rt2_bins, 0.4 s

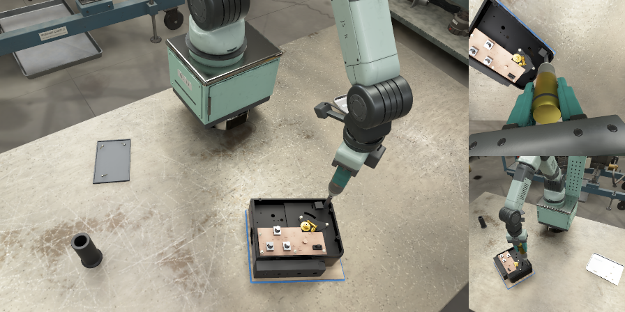R 483 -25 241, 0 13 -99, -34 93 12, 33. Camera 662 -489 829, -46 40 -80, 57 82 8

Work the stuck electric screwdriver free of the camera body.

0 129 134 128 122 128 128 253
